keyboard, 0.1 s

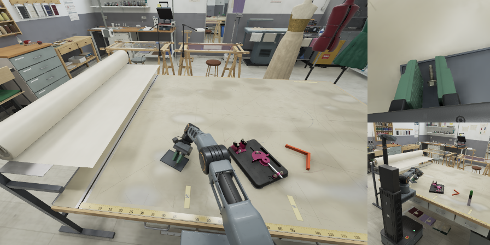R -39 700 502, -46 58 -67, -83 0 56, 19. Base. Camera 1502, 0 64 77, 100 0 0

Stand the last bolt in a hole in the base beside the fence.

> a1 f4
